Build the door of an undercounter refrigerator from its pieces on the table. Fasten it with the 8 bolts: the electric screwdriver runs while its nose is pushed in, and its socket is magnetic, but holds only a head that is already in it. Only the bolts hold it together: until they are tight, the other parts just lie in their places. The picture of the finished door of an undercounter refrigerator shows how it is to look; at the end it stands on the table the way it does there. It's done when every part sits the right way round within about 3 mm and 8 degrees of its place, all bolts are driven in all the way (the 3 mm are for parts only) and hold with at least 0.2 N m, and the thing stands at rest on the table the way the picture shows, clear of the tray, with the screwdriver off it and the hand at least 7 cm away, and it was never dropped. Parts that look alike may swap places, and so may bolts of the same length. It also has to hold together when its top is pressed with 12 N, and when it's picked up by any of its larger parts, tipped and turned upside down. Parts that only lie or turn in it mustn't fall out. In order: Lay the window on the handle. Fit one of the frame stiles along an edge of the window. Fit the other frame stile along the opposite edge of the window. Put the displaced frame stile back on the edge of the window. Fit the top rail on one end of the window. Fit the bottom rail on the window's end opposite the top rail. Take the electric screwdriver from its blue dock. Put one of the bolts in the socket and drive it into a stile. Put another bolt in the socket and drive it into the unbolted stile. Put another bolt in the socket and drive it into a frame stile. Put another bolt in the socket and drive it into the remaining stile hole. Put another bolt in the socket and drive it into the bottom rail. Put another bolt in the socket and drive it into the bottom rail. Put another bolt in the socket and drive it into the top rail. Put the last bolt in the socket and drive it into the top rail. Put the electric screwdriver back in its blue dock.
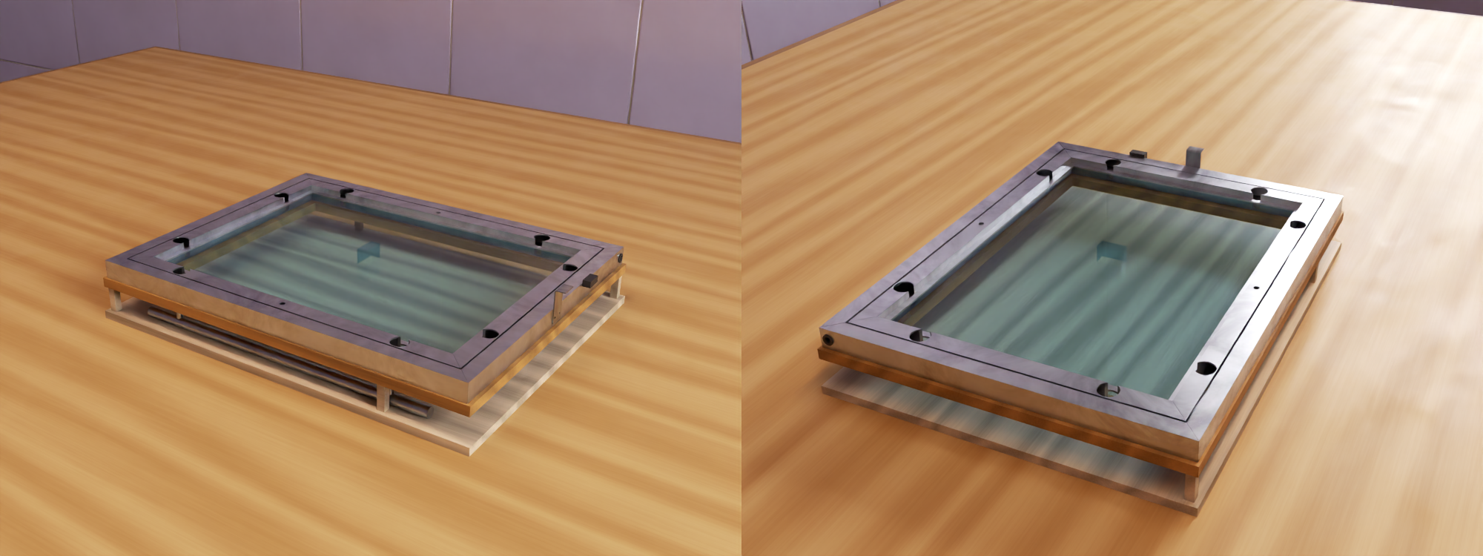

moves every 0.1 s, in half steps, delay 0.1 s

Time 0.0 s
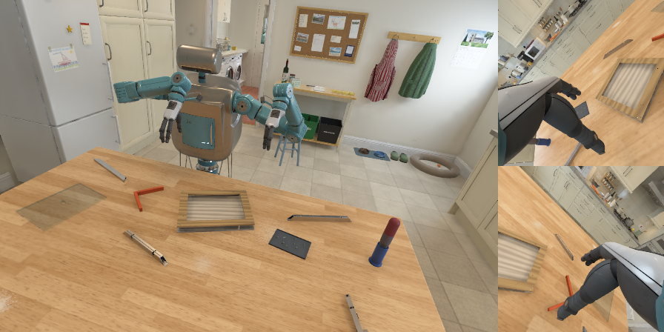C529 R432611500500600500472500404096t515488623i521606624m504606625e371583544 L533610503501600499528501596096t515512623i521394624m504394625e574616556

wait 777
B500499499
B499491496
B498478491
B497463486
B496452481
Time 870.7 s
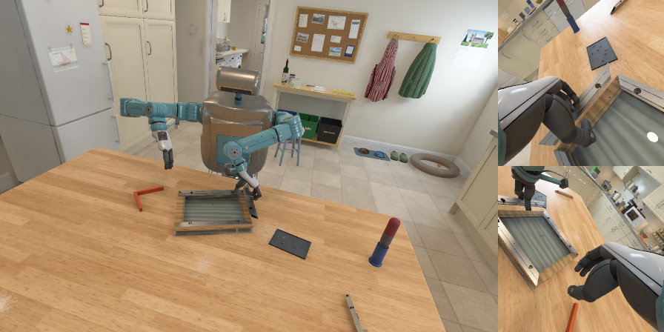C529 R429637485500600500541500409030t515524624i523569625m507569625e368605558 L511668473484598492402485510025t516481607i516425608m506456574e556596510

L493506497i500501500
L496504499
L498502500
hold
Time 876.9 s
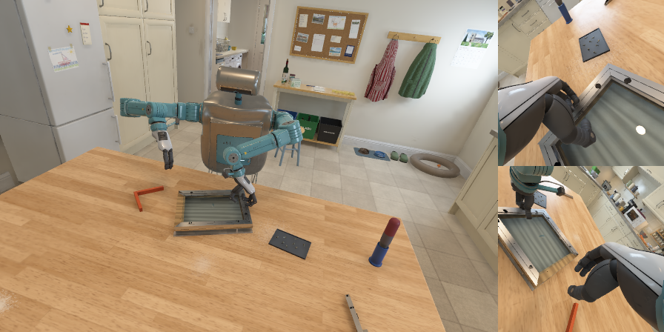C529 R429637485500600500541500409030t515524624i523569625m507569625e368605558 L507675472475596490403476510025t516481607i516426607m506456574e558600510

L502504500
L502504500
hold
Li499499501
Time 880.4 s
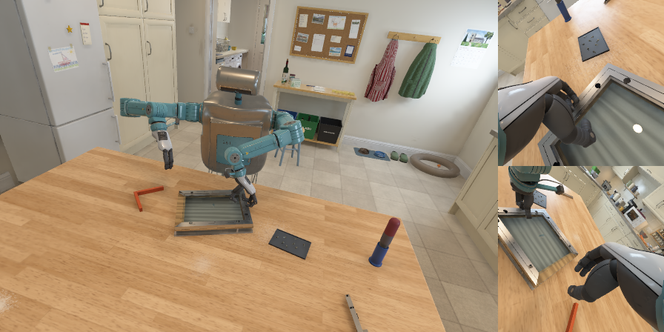C529 R429637485500600500541500409030t515524624i523569625m507569625e368605558 L507675472474596489404475510025t516481607i516426607m506456574e558600510

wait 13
Li499499500
hold
hold
hold
hold
hold
hold
Li499499501
hold
hold
hold
hold
hold
L502502498504500501500
L502502498506502501500
L502502498509502502500
L500502500511502502500e496500501
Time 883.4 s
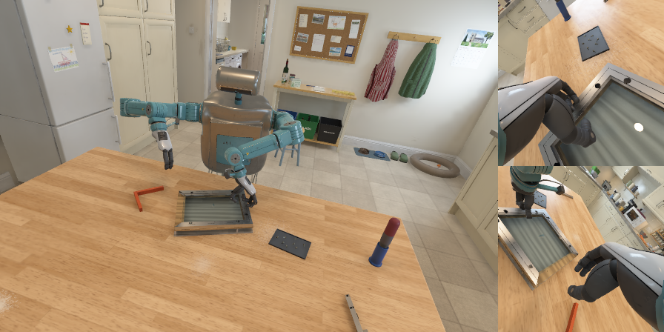C529 R429637485500600500541500409030t515524624i523569625m507569625e368605558 L507675472474596492404475510025t516481607i516425608m506456574e558601509

L500502500513502502500
L500500500515502503500
L500500500515502503500
L502502498515502503500
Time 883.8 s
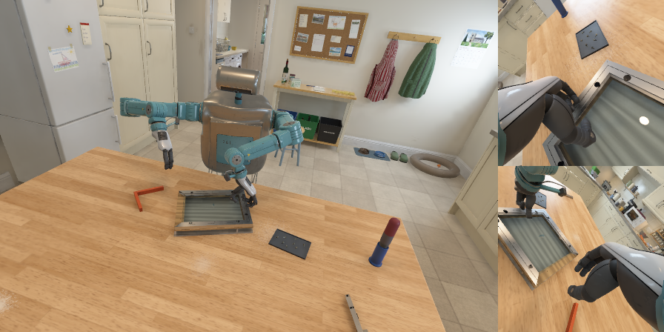C529 R429637485500600500541500409030t515524624i523569625m507569625e368605558 L507675473472596503404472508025t516481607i516425608m506456574e557602509

L500502498515502501500
L500502498515502501500
L500502498513504504500
L500502498513504504500
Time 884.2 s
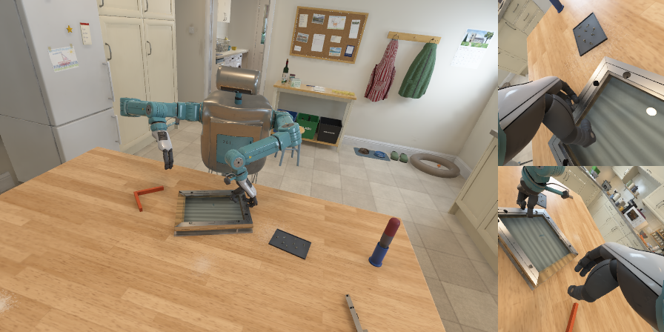C529 R428637485500600500541500409030t515524624i523569625m507569625e368605558 L507675473472595512405471507025t516481607i516426608m506456574e556604509

L500502500515502503500
L500502500515502501500
L500502498515502501500
L500502498515502501500
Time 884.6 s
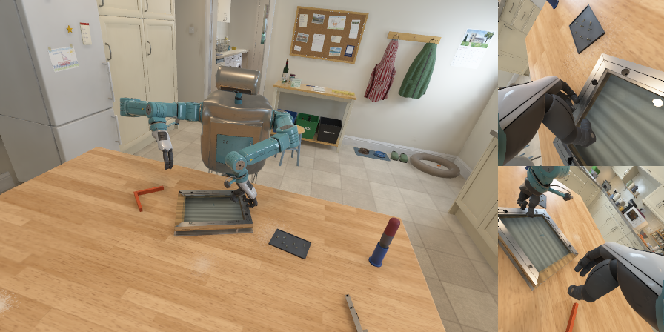C529 R429637485500600500541500409030t515524624i523569625m507569625e368605558 L507674473471593522405469506025t516481607i516426608m506456574e553606509

L500502498515502503500
L500502498517502503500
L500504498516504501500
L500504498515504501500
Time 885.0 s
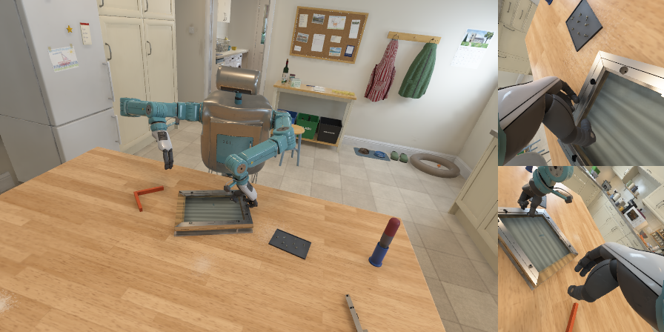C529 R429637485500600500541500409030t515524624i523569625m507569625e368605558 L507674473470590532405468503025t516481607i516425608m506456574e549609509

L498504498515502503500i499500500
L500504498515502503500
L500504500515504501500i499500500
L498504500515502501500i499500500
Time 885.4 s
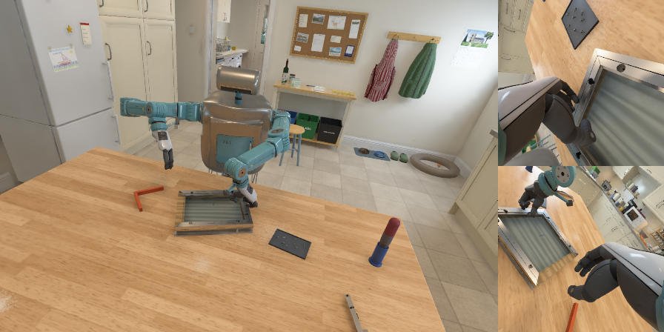C529 R429637485500600500541500409030t515524624i523569625m507569625e368605558 L508674473470586542406467501025t516481607i516426608m506456574e543612510

L498504500513502502500i499500500
L498502500511502502500i499500500
L498504502
L498504502504502501500
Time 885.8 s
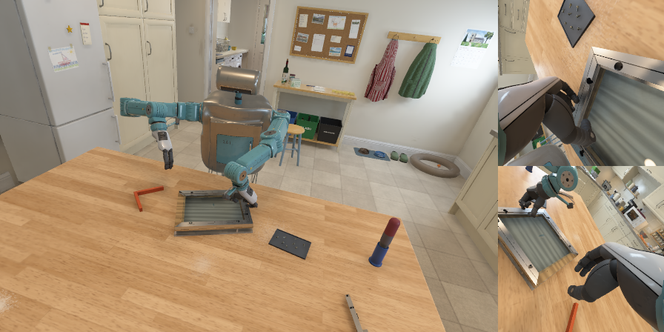C529 R428637485500600500541500409030t515524624i523569625m507569625e368605558 L507674473470582549406466500025t516481607i516426607m506456574e536615512

Li500500501
hold
hold
hold
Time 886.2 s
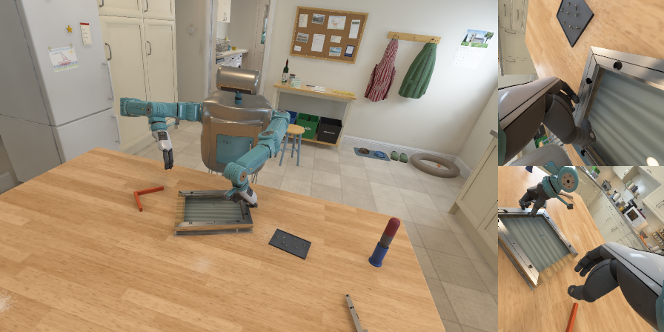C529 R429637485500600500541500409030t515524624i523569625m507569625e368605558 L508674473471582549406466500025t516481607i516426608m506456574e535615512

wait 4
L498502502
L498500500
L498498500
L500496500
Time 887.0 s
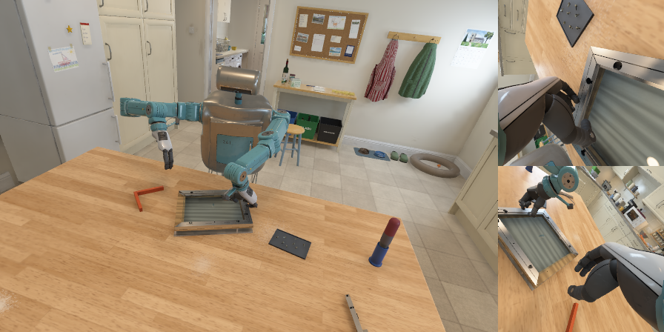C529 R429637485500600500541500409030t515524624i523569625m507569625e368605558 L507674473470582549406466500025t516481607i516425608m506456574e535615512

L500494500i499499500
Li499500499
L500496500
hold
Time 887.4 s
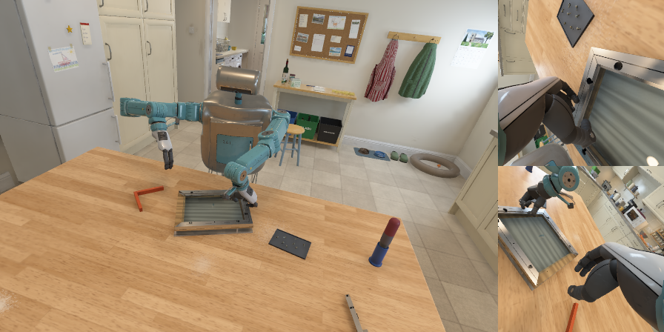C529 R429637485500600500541500409030t515524624i523569625m507569625e368605558 L507673473470582550406466500025t516481607i516425608m506456574e535615512

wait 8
Li500501500
hold
hold
hold
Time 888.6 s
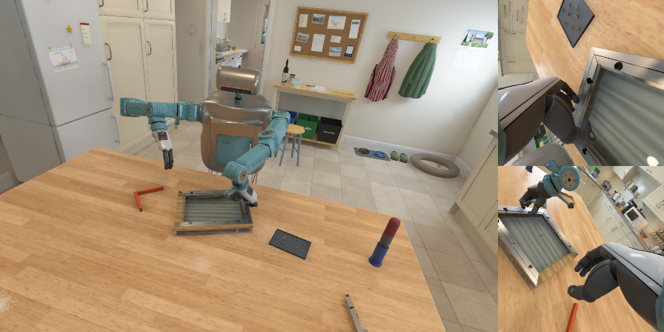C529 R429637485500600500541500409030t515524624i523569625m507569625e368605558 L507672473470582550406466500025t516481607i516426608m506456574e535615512

Li500501499
hold
hold
hold
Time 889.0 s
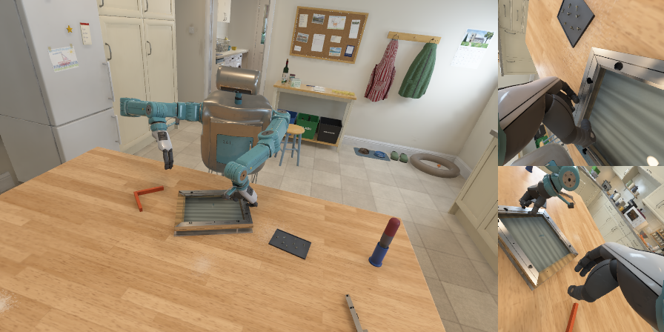C529 R429637485500600500541500409030t515524624i523569625m507569625e368605558 L507672473470582550406466500025t516481607i516426607m506456574e535615512

hold
hold
hold
hold
Li499500501
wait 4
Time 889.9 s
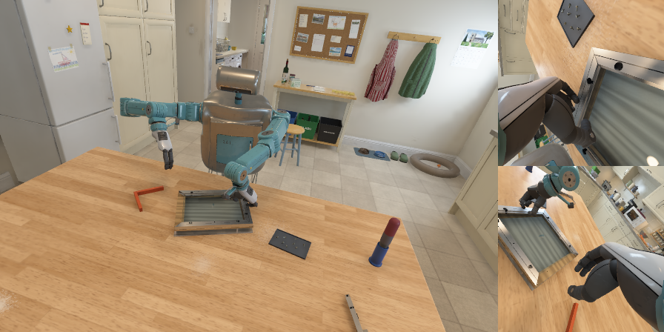C529 R429637485500600500541500409030t515524624i523569625m507569625e368605558 L507672473470582550406466500025t516481607i516425608m506456574e535615512

Li500500499
hold
hold
hold
hold
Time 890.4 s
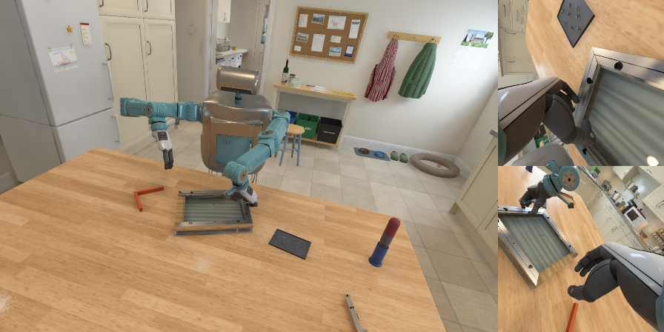C529 R429637485500600500541500409030t515524624i523569625m507569625e368605558 L507672473470582550406466500025t516481607i516426607m506456574e535615512

hold
Li500501500
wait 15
Li499500500
hold
hold
hold
hold
hold
hold
L500502500
L500504502
L500506502
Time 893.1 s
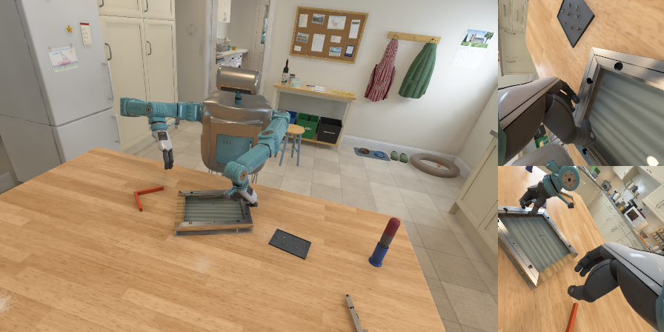C529 R428637485500600500541500409030t515524624i523569625m507569625e368605558 L507673473470582550406466500025t516481607i516426608m506456574e535615512

L500506500
hold
L498502500
hold
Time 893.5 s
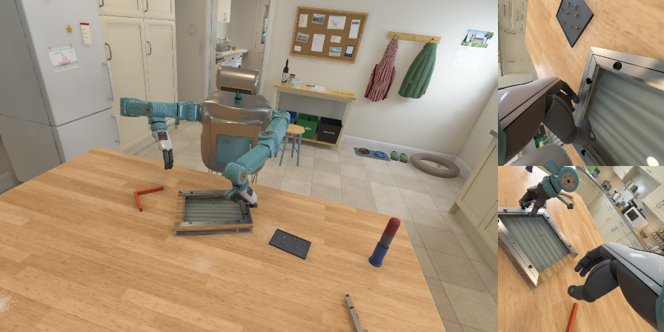C529 R428637485500600500541500409030t515524624i523569625m507569625e368605558 L507674473470582549406466500025t516481607i516426608m506456574e535615512

L500502502
hold
hold
hold
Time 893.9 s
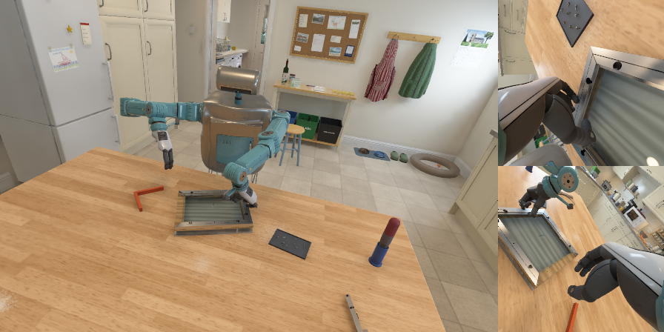C529 R429637485500600500541500409030t515524624i523569625m507569625e368605558 L507674473470582549406466500025t516481607i516426608m506456574e535615512

hold
hold
hold
hold
hold
hold
hold
hold
hold
Li500499500
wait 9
Li499500501
hold
hold
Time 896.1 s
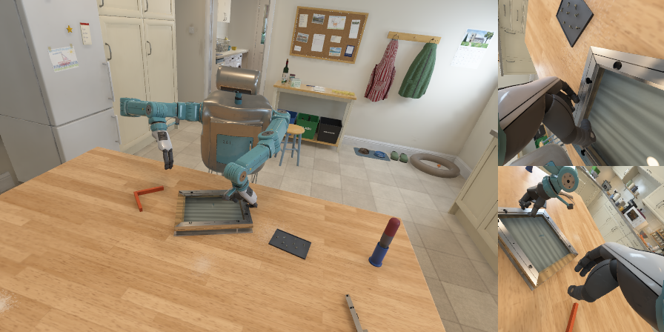C529 R429637485500600500541500409030t515524624i523569625m507569625e368605558 L507674473470582549406466500025t516481607i516426608m506456574e535615512

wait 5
Li499499500
hold
hold
Li500499499
hold
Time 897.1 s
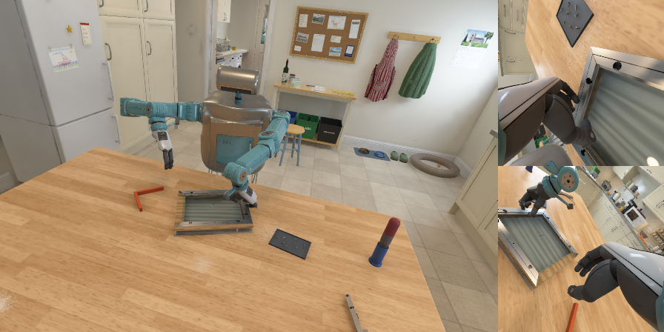C529 R429637485500600500541500409030t515524624i523569625m507569625e368605558 L507674473470582549406466500025t516481607i516425608m506456574e535615512

hold
hold
hold
hold
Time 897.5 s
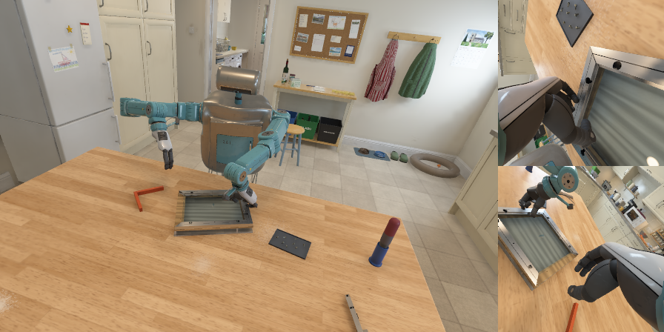C529 R429637485500600500541500409030t515524624i523569625m507569625e368605558 L507674473470582549406466500025t516481607i516425607m506456574e535615512

Li499500501
hold
hold
hold
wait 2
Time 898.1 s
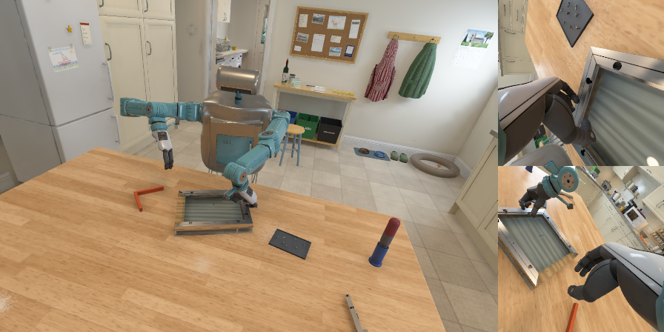C529 R429637485500600500541500409030t515524624i523569625m507569625e368605558 L507674473470582549406466500025t516481607i516426608m506456574e535615512

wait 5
Li500501500
hold
Rt501505498i499497501m499496498
Rt502514489i496492502m498483486
Rt505520472i494485501m499476469
Rt505516463i496483499m500479460 Li499500500
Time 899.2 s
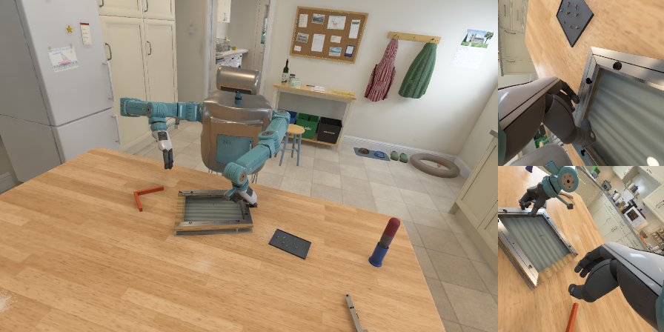C529 R429637485500600500541500409013t517533619i521565627m505558617e368605558 L507674473470582549406466500025t516481607i516426608m506456574e535615512

Rt503506468i498486498m501492468
Rt501500484i499493498m501498479
Rt500499493i499496499 Li500499500
Rt500500497
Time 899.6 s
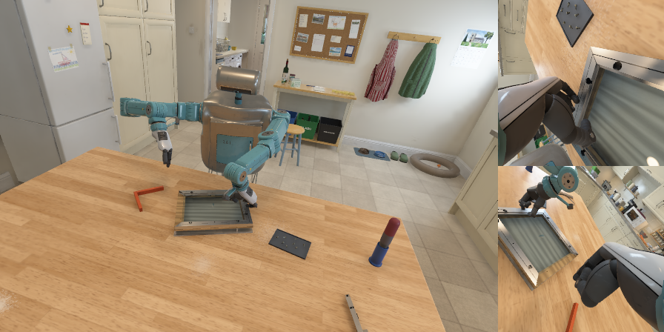C529 R429637485500600500541500409000t521545584i517550625m506544577e368605558 L507674473470582549406466500025t516481607i516426608m506456574e535615512

Rt500500497m500500498
hold
Rt500500499
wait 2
R502502500
R510504500500496500500
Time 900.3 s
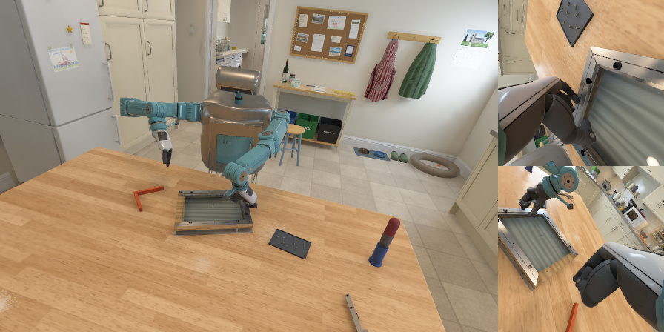C529 R429637485500600500541500409000t521544581i517547624m506544574e368605558 L507674473470582549406466500025t516481607i516426608m506456574e535615512

R521506502500492498500
R540510504497484495500
R558514505496478493500
R572518504496472491500
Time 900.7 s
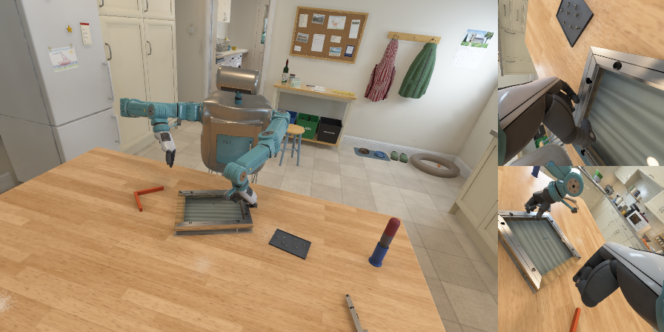C529 R435639486502600498549498413000t521544581i517547624m506544574e369605555 L507674473470582549406466500025t516481607i517426608m506456574e535615512

R581520506496468489500
R585522506496466489500 Li499499500
R587524507496466489500e523506461
R585526508496466489500 Le502504500
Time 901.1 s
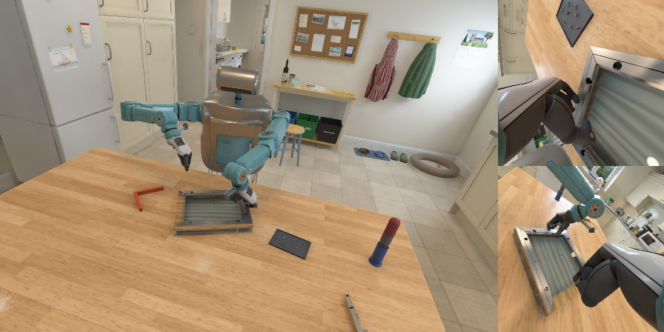C529 R452643487510599497567491427000t521544581i517547624m506544574e373607547 L507674473470582549406466500025t516481607i516426607m506456574e535615512

R584526510495466487500
R587526507495466487500
R589524505495466487500
R589526505496466489500e545520448 Li499500500
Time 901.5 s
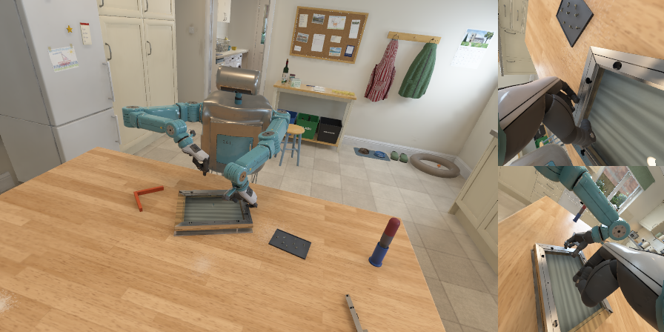C529 R471649489519598498582482446000t521544581i517547624m506544574e380612537 L507674473471582549406466500025t516481607i516425607m506456574e535615512

R591526505496466489500
R591522505496466489500
R589522505496466489500
R584522504496470489500
